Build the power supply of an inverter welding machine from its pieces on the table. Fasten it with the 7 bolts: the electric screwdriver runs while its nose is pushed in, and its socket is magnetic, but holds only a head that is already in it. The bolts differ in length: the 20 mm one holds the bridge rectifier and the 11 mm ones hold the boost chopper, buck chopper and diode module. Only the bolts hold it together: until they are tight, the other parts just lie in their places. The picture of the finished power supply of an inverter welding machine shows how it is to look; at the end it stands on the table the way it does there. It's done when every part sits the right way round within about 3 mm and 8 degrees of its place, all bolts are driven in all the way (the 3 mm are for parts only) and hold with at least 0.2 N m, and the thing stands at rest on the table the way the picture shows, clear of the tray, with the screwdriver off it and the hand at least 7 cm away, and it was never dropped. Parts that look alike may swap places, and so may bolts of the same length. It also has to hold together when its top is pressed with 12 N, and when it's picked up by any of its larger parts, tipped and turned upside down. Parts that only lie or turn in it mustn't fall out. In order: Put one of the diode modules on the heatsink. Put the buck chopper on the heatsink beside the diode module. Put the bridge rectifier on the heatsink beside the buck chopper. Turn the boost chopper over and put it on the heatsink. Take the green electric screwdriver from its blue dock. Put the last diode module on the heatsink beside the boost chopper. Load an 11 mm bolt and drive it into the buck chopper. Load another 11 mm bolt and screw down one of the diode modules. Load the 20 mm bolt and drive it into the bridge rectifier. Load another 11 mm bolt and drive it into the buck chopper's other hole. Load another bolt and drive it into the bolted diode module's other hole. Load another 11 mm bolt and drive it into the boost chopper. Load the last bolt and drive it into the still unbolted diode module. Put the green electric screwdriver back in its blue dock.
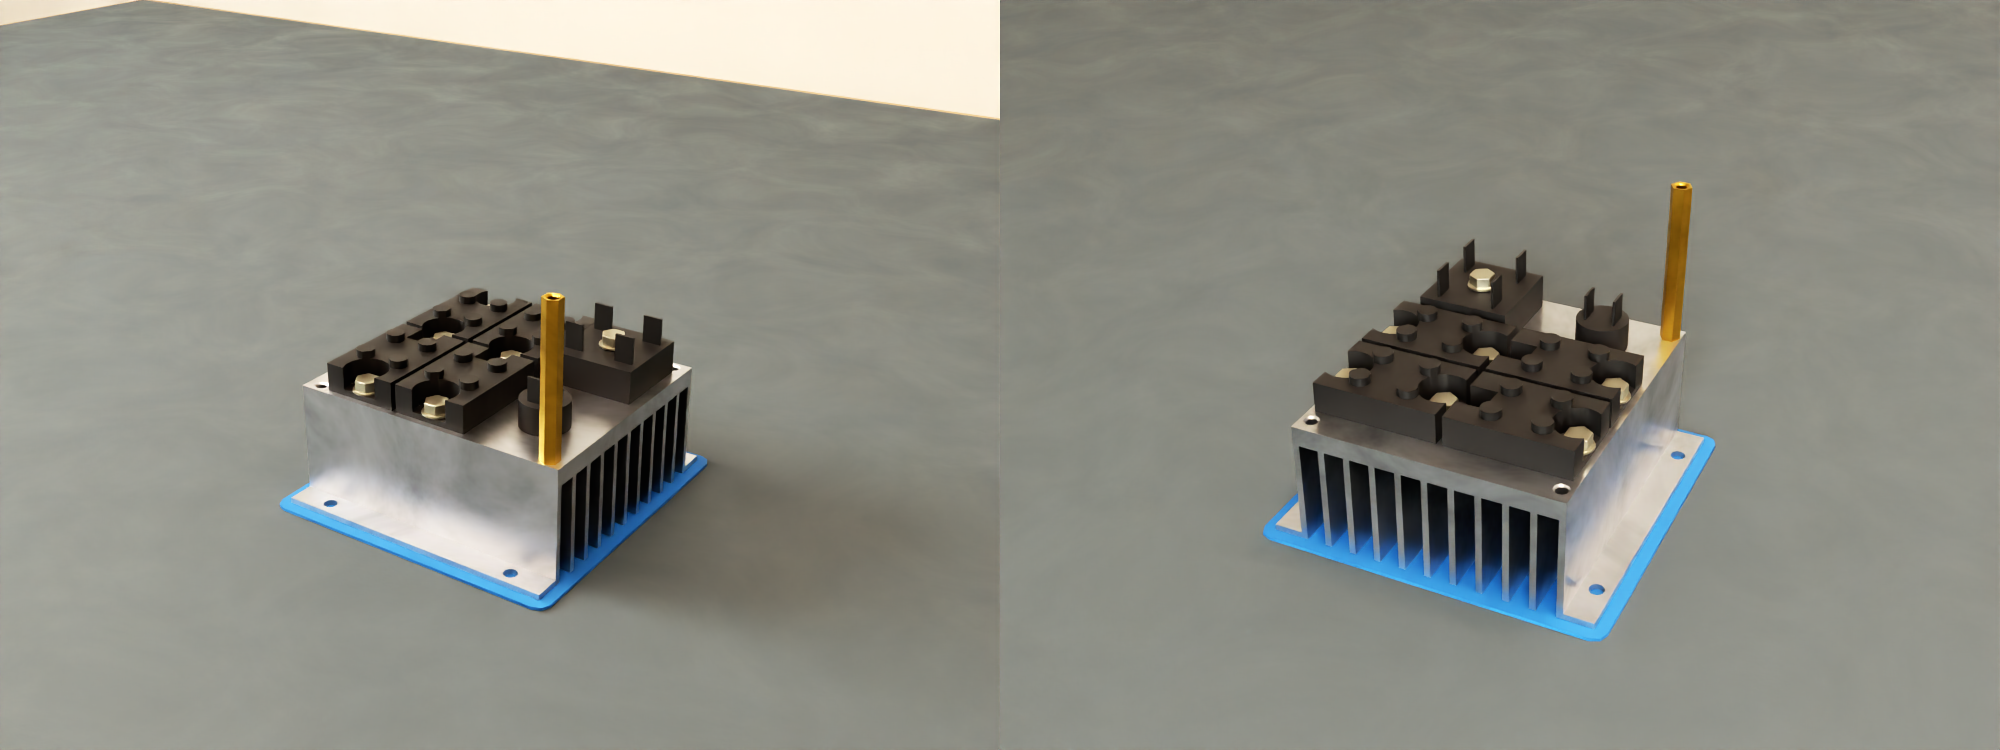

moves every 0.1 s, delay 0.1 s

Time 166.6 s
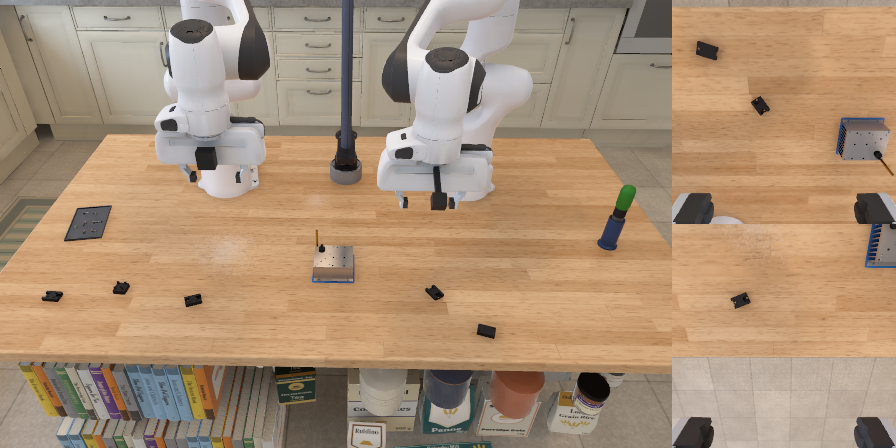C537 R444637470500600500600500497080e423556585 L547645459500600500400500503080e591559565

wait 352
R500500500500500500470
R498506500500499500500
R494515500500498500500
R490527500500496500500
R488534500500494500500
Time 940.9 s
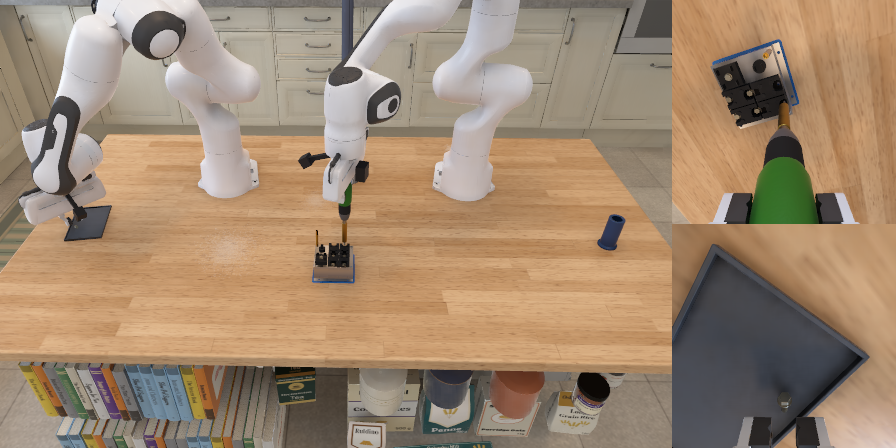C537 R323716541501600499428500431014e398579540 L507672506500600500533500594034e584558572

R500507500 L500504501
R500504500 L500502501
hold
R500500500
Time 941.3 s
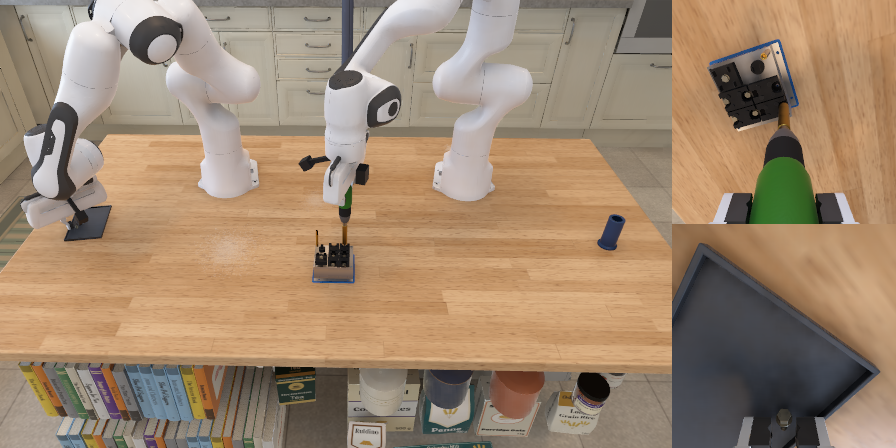C537 R323718540500600499428500431014e397580539 L507673507500600500533500594034e584559571

R500500500500500500494
hold
hold
hold
hold
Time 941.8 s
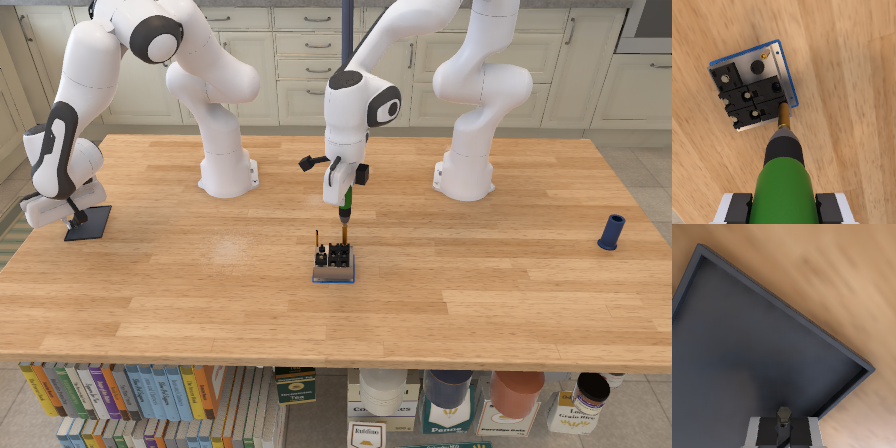C537 R323718540500600499428500431006e397580539 L507673507500600500533500594034e584559571

hold
R501502501
R502502502
R503501503
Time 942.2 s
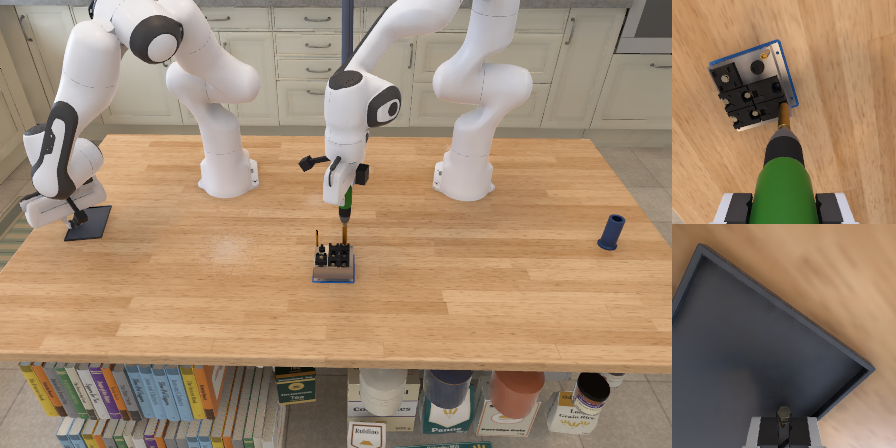C537 R323718540500600499428500431006e397580539 L507673507500600500533500594034e584559571

R504501504
R505501505
R506501506
R500500500
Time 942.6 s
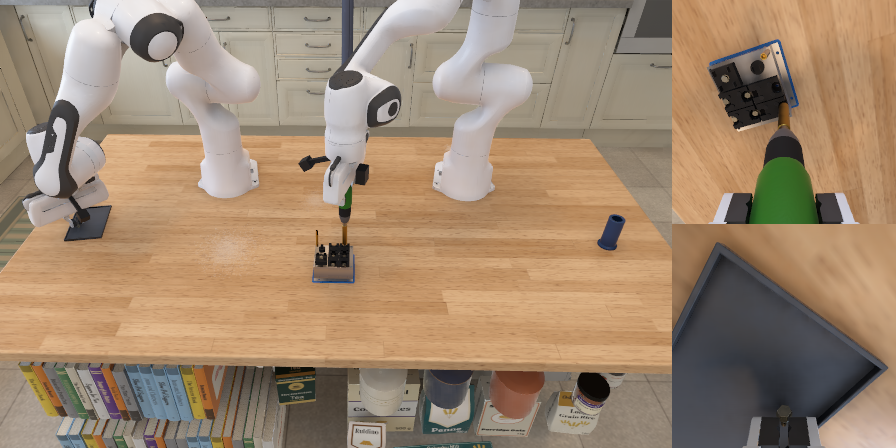C537 R325717542500600499428500431005e398579540 L507673507500600500533500594034e584559571

hold
hold
R500500500
hold
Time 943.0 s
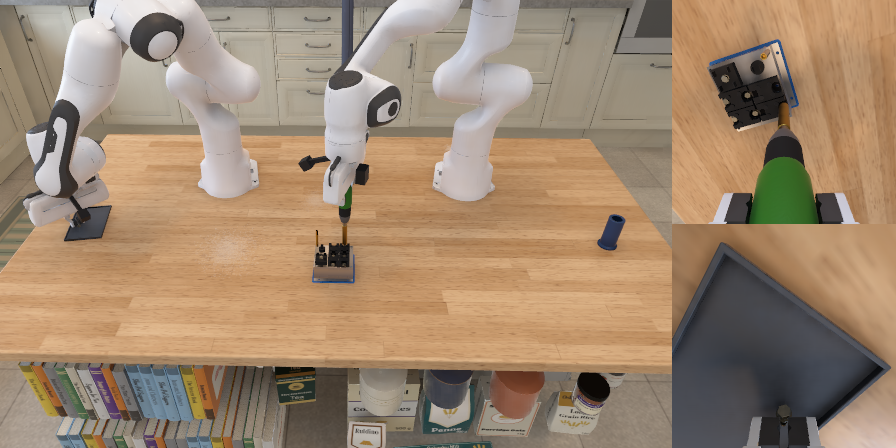C537 R325717542500600499428500431005e398579540 L507673507500600500533500594034e584559571

hold
hold
hold
hold
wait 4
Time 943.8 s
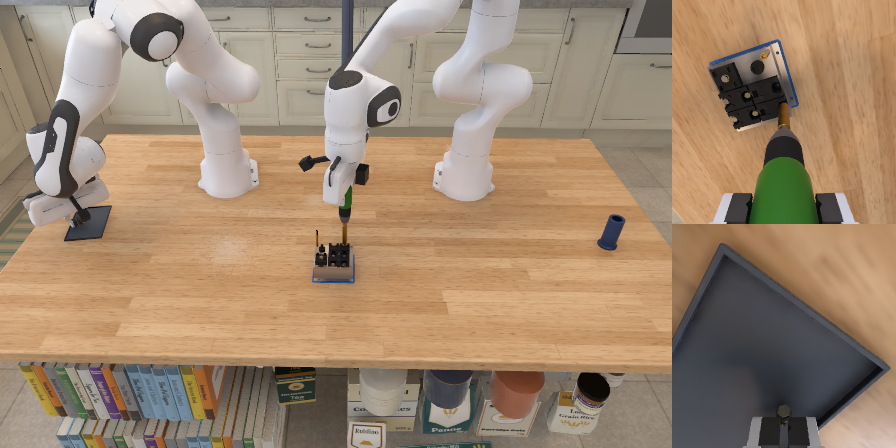C537 R325717542500600499428500431005e398579540 L507673507500600500533500594034e584559571

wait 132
L500500500
R500499500 L501502500
R500497500 L501504500
R500497500500500500509 L500505500
R500498500 L500505500
L501505501
